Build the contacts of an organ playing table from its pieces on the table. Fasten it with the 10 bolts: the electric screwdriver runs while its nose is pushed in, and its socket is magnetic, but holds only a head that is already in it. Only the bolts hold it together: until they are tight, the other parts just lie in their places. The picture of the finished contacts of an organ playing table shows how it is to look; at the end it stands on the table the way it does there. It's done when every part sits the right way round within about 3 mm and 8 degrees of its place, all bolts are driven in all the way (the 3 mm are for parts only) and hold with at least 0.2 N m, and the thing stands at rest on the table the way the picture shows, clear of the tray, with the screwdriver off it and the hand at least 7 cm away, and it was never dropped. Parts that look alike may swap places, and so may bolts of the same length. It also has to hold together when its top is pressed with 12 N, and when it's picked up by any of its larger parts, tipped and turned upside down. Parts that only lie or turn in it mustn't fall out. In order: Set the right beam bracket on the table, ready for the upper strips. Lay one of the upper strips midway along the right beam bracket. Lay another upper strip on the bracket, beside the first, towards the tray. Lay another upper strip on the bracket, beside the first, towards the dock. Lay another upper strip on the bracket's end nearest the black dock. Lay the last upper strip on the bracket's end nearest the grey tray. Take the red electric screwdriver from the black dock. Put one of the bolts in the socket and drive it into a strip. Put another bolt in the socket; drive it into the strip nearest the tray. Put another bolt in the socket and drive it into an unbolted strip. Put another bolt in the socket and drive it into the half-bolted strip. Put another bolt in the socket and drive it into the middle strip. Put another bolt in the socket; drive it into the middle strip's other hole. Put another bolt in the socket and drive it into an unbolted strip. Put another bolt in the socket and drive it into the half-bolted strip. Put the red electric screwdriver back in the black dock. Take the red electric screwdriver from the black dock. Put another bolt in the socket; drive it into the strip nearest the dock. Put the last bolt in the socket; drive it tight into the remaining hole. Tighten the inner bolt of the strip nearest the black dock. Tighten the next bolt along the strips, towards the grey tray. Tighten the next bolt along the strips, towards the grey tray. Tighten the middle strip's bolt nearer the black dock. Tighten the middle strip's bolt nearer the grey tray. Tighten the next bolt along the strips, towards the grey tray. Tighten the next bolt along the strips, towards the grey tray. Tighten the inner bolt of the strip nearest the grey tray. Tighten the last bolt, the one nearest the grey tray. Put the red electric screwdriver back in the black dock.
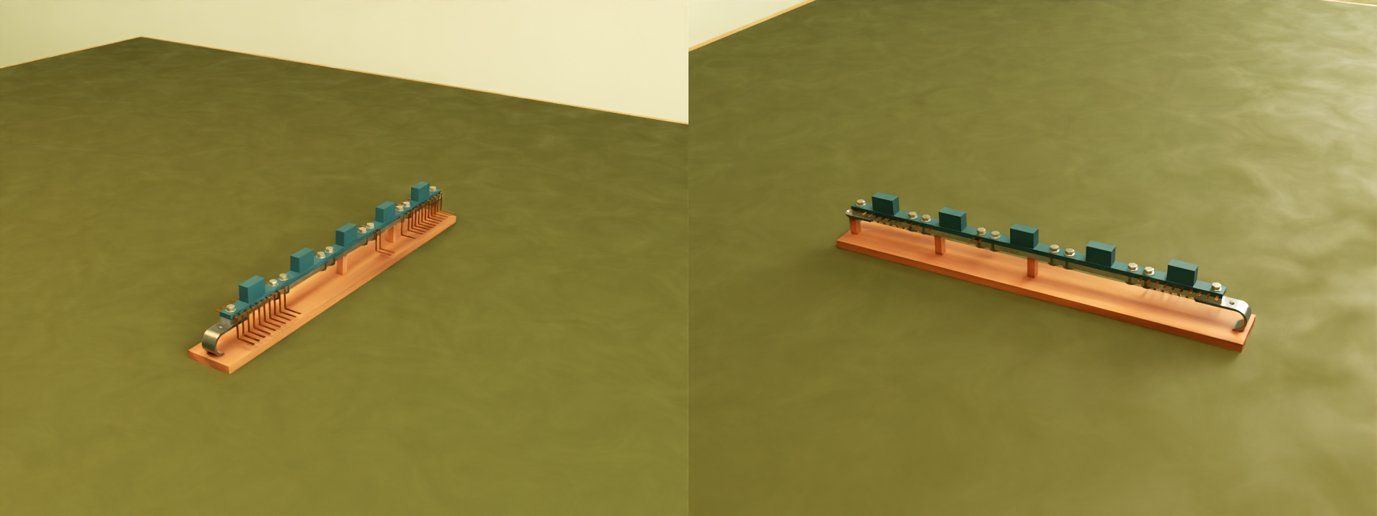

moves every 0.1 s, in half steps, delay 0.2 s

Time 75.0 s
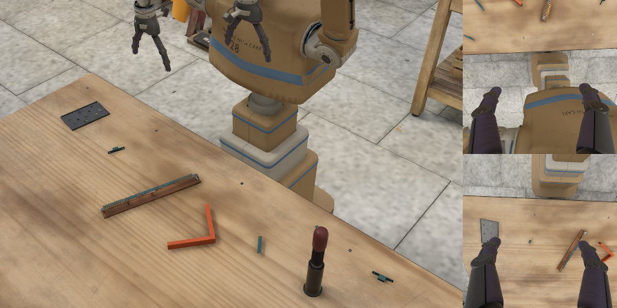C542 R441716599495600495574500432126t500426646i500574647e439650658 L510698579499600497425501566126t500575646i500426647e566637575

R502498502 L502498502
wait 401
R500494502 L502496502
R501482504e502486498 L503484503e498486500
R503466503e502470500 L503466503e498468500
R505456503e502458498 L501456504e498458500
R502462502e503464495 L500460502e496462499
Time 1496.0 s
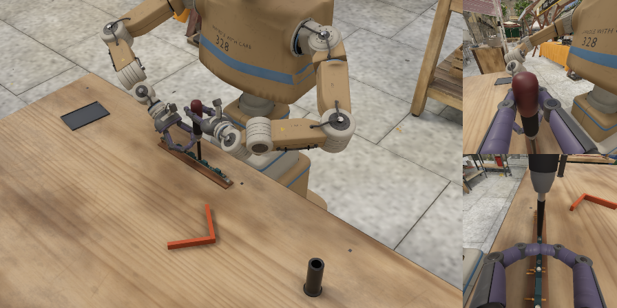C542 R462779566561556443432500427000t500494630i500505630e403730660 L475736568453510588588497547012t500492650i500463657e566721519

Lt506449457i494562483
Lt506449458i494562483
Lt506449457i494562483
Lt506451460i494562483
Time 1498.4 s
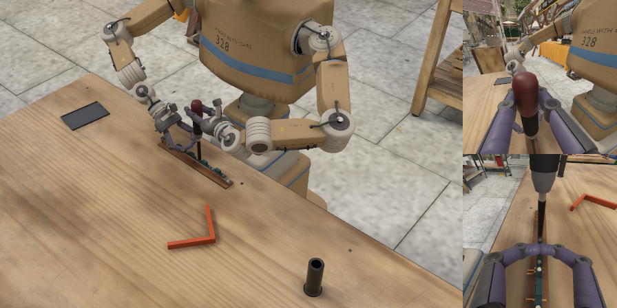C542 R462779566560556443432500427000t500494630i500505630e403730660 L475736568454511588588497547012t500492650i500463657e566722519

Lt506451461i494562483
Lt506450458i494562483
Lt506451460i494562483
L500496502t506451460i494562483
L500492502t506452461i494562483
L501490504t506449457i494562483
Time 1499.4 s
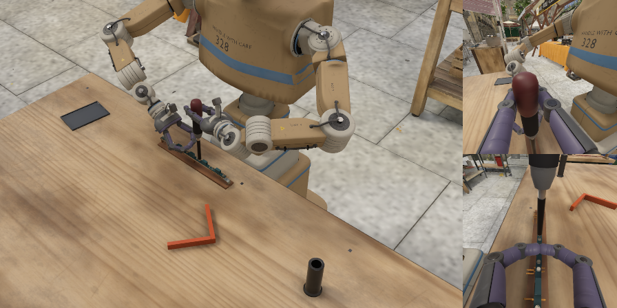C542 R462779566561556443432500427000t500494630i500505630e402730660 L475735568454511588588497547013t500492650i500463657e566722519

Lt506452461i494562483
Lt506450457i494562483
Lt506451460i494562483
Lt506452461i494562483
Lt506450458i494562483
Lt506451461i494562483
Lt506449457i494562483
Lt506449457i494562483
Lt506449457i494562482
Lt506450458i494563482
Lt506451459i494562483
Lt506452461i494561483
Lt506450458i494561483
Lt506451460i494561483
Lt507449456i494561483
Lt506449457i494561483
Lt506451460i494561483
L500498502t507449457i494561483
L501504504t506451460i493561484
L501506504t507449456i493561484
Lt506449458i493561484e498494498
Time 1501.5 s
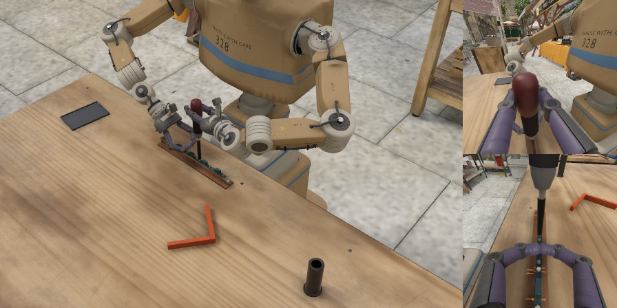C542 R462779566561556443432500427000t500494630i500505630e402730660 L475736568454511588588497547012t500492650i500464657e566722519

Lt506451460i493562484
Lt507449456i493562483
Lt506450458i494563483
Lt507449457i494563483
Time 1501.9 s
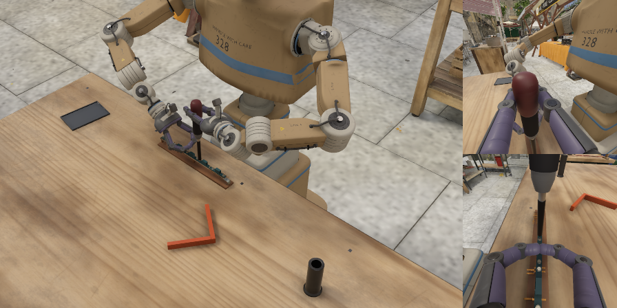C542 R462779566561556443432500427000t500494630i500505630e403730660 L475736568454511588588497547014t500493650i500462657e566721519

Lt506452461i494562483
Lt507449456i494562483
Lt507449457i494562483
Lt506452461i494562483
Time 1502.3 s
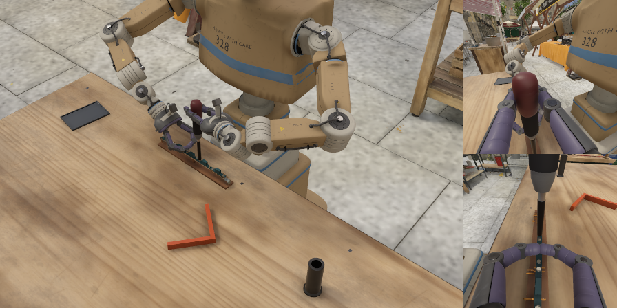C542 R462779566561556443432500427000t500494630i500505630e403730660 L475736568454511588588497547013t500492650i500463657e566721519

Lt506450459i494562483
Lt506451459i494562483
Lt507450458i494562483
Lt507449457i494562483
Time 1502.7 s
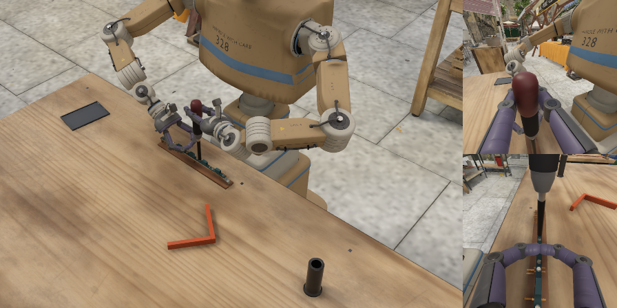C542 R462779566561556443432500427000t500494630i500505630e403730660 L475736568454511588588497547013t500492650i500463657e566721519

Lt506452461i494562483
Lt507450458i494562483
Lt506450459i493562483
Lt506452461i493562483
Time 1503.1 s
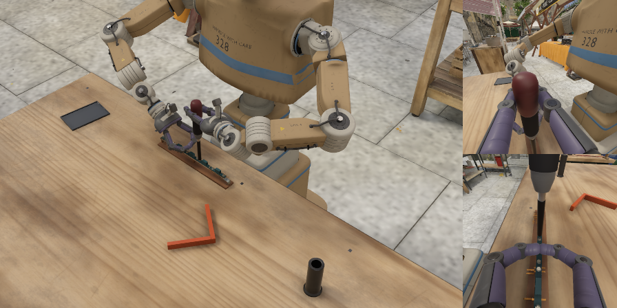C542 R462779566561556443432500427000t500494630i500505630e402730660 L475736568454511588588497547012t500492650i500463657e566721519

Lt507449457i493562483
Lt506450459i493562483
Lt506451459i493562483
Lt506452461i493562483
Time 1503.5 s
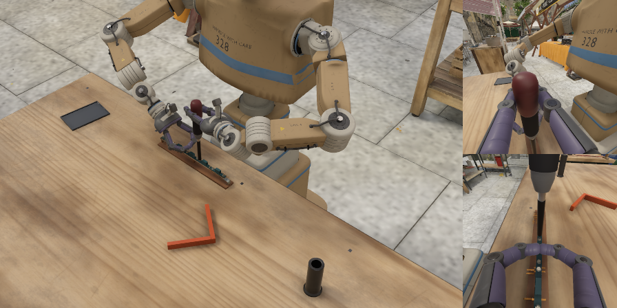C542 R462779566561556443432500427000t500494630i500505630e402730660 L475736568454511588588497547012t500492650i500463657e566721519

Lt507449457i493562483
Lt506452462i493562483
Lt507450458i493562483
Lt507449457i493562483
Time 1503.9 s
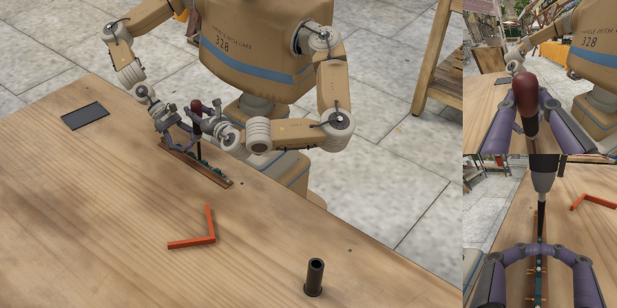C542 R462779566561556443432500427000t500494630i500505630e402730660 L475736568454511588588497547012t500492650i500463657e566721519

L501500504500490500500t506450458i493562483
L499500506500476500500t507450458i493562483
L499500506500468498500t506452461i493562483
L499498506500466498500t507450458i493562483
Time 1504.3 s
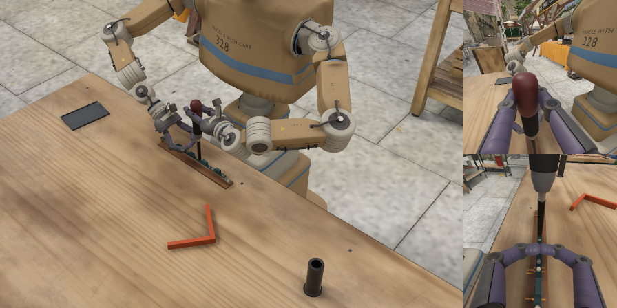C542 R462779566561556443432500427000t500494630i500505630e402730660 L474736568452511587587497549012t500492650i500463657e568722519

L501498504502484500500t507450458i493562483
L504500499502512500500t506452461i493562483
L503500497500530500500t507450459i493562483
L503500497500536500500t506451460i493562483
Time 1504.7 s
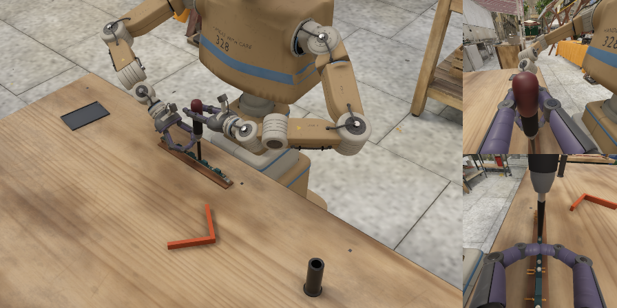C542 R462779566561556443432500427000t500494630i500505630e402730660 L474736568436511576577497564012t500492650i500463657e577726521

L504498499500536500500t507449456i493562483
L504498499500536498500t507450458i493562483
L502496500500534498500t507450458i493562483
L502496500500530500500t506452461i493562483
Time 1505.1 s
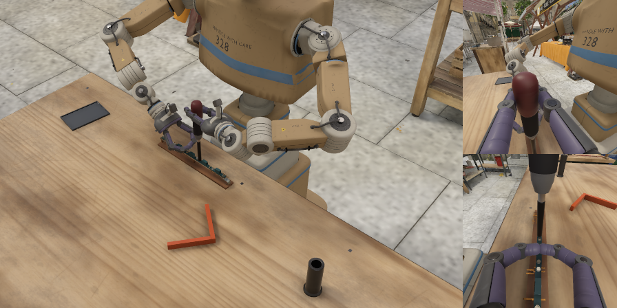C542 R462779566561556443432500427000t500494630i500505630e403730660 L475737568455510589589497545013t500492650i500463657e565721519

L500496502498512500500t507450458i493562483
L499496506498488500500t506452461i493562483
L502498510500472500500t507449456i493562483
L504496507500466500500t507449457i493562483
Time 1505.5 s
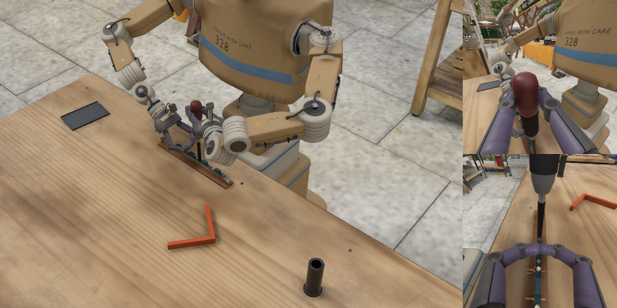C542 R462779566561556443432500427000t500494630i500505630e402730660 L476737567472510596596497528012t500492650i500463657e552712519

L501496504500474500500t506452461i493562483
Lt507450459i493562483
Lt506451459i493562483
Lt507450458i493562483
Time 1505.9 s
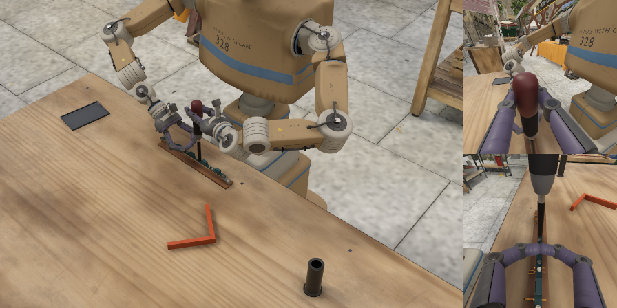C542 R462779566560556443432500427000t500494630i500505630e402730660 L475737568455511588589497546013t500492650i500463657e565723520

Lt507449457i493562483
Lt506452461i493562483
Lt507449456i493562483
Lt507449457i493562483
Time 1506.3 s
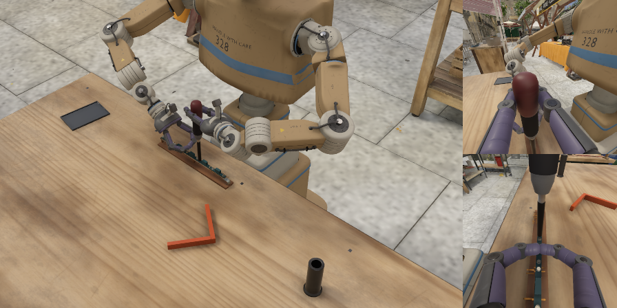C542 R462779566561556443432500427000t500494630i500505630e402730660 L475737568453510588588497547012t500492650i500463657e566723520

Lt506452461i493562483
L500504502t507450459i493562483
L500510502t507451459i493562483
L501514504t507450458i493562483
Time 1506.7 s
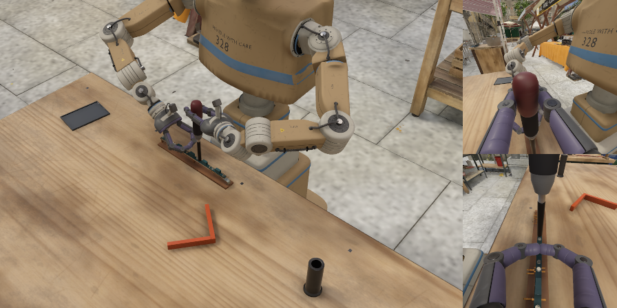C542 R462779566561556443432500427000t500494630i500505630e402730660 L475737568453510588588497547013t500492650i500463657e566723520

L500512502t507449457i493562483
L502510502t506452461i493562483
Lt507449458i493562483
Lt507450459i493562483
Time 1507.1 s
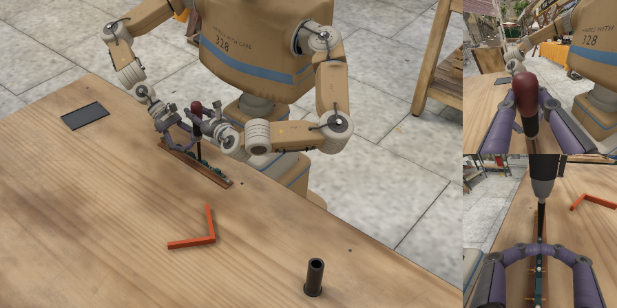C542 R462779566561556443432500427000t500494630i500505630e403730660 L475738568454510588588498547012t500492650i500463657e565723520

Lt506452461i493562483
Lt506450460i493562483
Lt506451460i493562483
Lt507449457i493562483
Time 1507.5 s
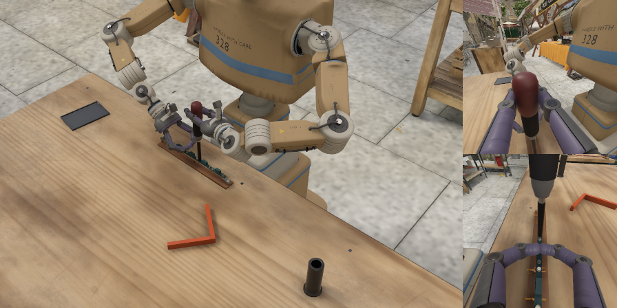C542 R462779566561556443432500427000t500494630i500505630e403730660 L475738568454510588588498547013t500493650i500463657e565723520

Lt507450459i493562483
Lt507451459i493562483
L500506502t506452461i493562483
Lt507449457i493562483
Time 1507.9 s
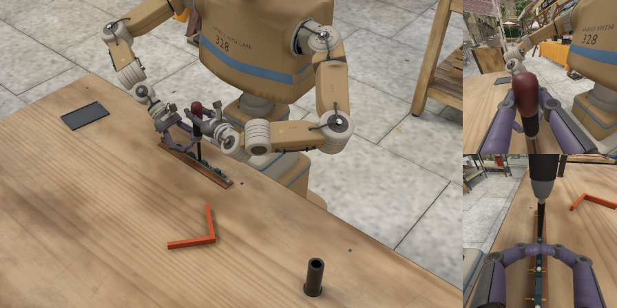C542 R462779566561556443432500427000t500494630i500505630e403730660 L475738568454510588588498547013t500492650i500463657e565723520

Lt506452462i493562483
Lt507450458i493562483
Lt507449457i493562483
Lt507449458i493562483
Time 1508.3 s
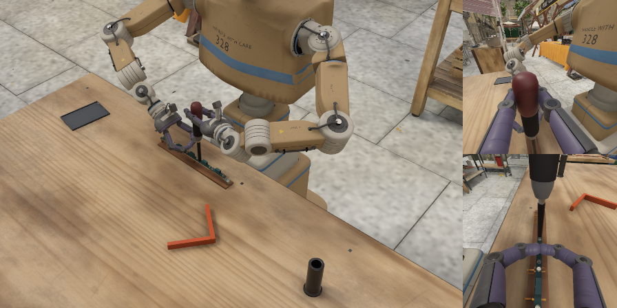C542 R462779566561556443432500427000t500494630i500505630e403730660 L475738568454510588588498547013t500493650i500463657e565724520

Lt507449457i493562483
Lt506451461i493562483
Lt507449457i493562483
Lt506451461i493562483
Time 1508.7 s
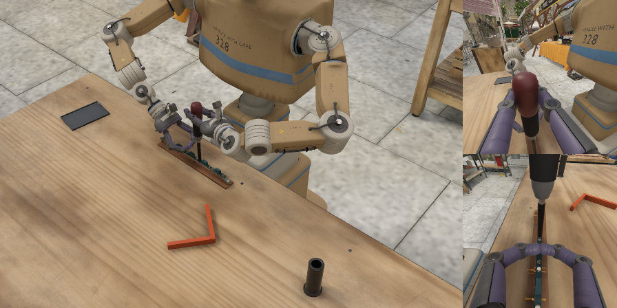C542 R462779566561556443432500427000t500494630i500505630e402730660 L475738568453510588588498547013t500492650i500463657e565724520

Lt507450459i493562483
Lt506451461i493562483
Lt506451460i493562483
Lt506451461i493562483
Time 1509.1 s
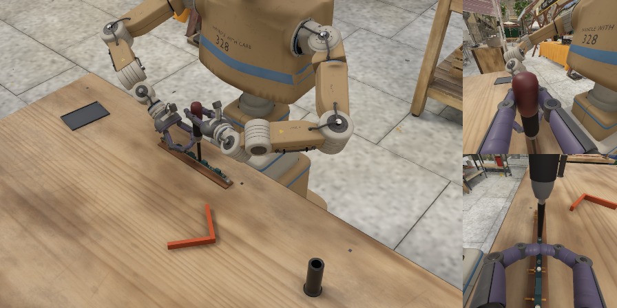C542 R462779566561556443432500427000t500494630i500505630e402730660 L475738568454510588588498547013t500493650i500463657e565724520

L506504499502500500500t507451460i493562483
L512498491507500505500t507449456i493562483
L523496481512498510500t507450459i493562483
L535502470520498518500t507449457i493562483
L545508464524500526500t506452461i493562483
L547514461526500527500t507450459i493562483
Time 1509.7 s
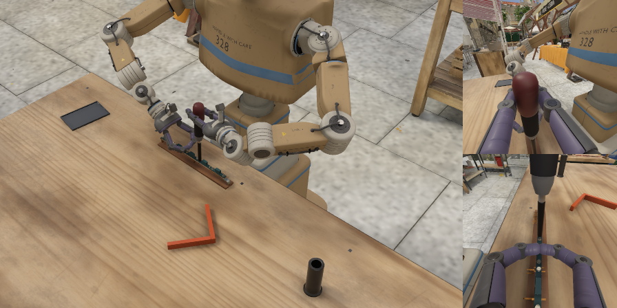C542 R462779566561556443432500427000t500494630i500505630e402730660 L477737566453505588588499547012t500492650i500463657e568725520

L545516462526500527500t507450459i493562483
L540518465526500525500t507448456i493562483
L530512477520500518500t507449457i493562483
L513494493508500507500t507449457i493562483
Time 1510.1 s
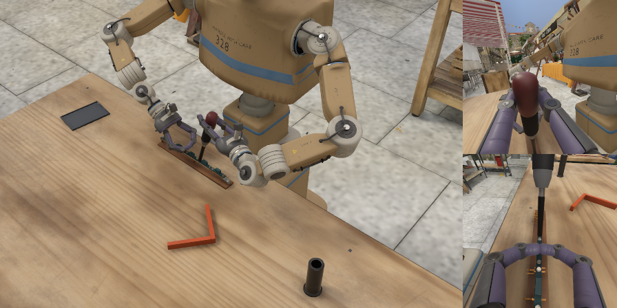C542 R462779566560556443432500427000t500494630i500505630e402730660 L486738557454481587587508548013t500493650i500463657e573729522

L494476511495502495500t507450458i493562483
L475460528482502483500t507450459i493562483
L460456541477500476500t506452461i493562483
L453458549474500473500t507450458i493562483e486474491
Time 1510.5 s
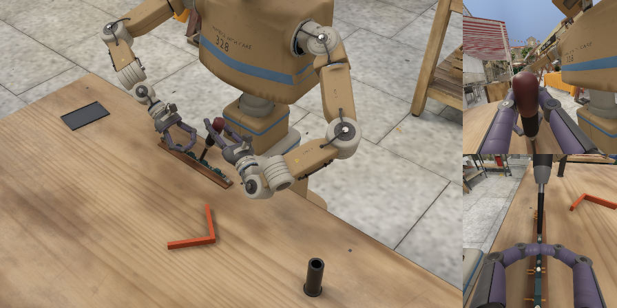C542 R462779566561556443432500427000t500494630i500505630e402730660 L489738554456472585587510548012t500492650i500463657e573730523

L451464549474500473500t507451460i493562483
L451472547471498471500t507449457i493562483
L459482539477498476500t507451460i493562483
L478488523487498486500t507449457i493562483
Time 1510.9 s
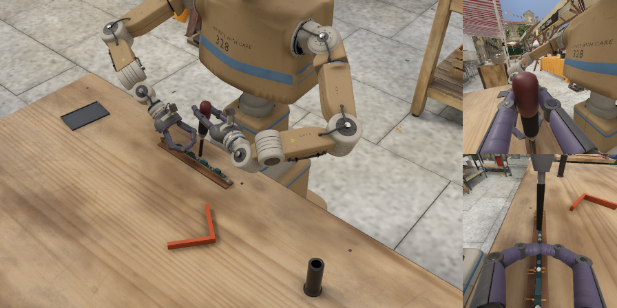C542 R462779566561556443432500427000t500494630i500505630e402730660 L480732563454496589589502546013t500492650i500463657e570726521

Lt507449458i493562483
L500496502498500500500t507451460i493562483
Lt507451461i493562483
Lt506451461i493562483
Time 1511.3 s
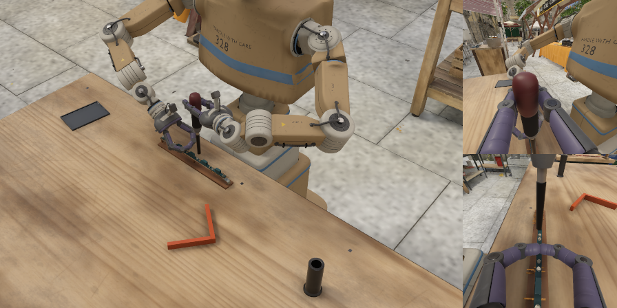C542 R462779566561556443432500427000t500494630i500505630e402730660 L474730568453511588588496547013t500493650i500463657e565722520

Lt506452461i493562483
Lt507451461i493562483
Lt506452461i493562483
Lt507450459i493562483
Lt507450459i493562483
Lt507449456i493562483
Lt507449457i493562483
Lt507449457i493562483
Lt507452461i493562483
Lt507449457i493562483
